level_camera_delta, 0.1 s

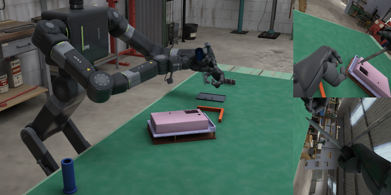R 276 439 1423, 78 22 -58, 62 -40 68, 0, tips 17 50 122, 24 58 125, 6 50 124, -10 38 75, -22 36 72. L 294 565 1584, -52 47 -72, -84 -12 53, 2, tips 17 -34 106, 18 -60 108, 7 -43 74, -10 -40 66, -21 -39 60. Base. Camera 719, 0 37 93, 100 1 0

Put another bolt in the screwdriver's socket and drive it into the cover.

R460491462487517513501t500509496i499494498m499496498r500503492l501503487 L500500500500500500499t500501500i500500500m500500500r500500500l500500500 B500500500
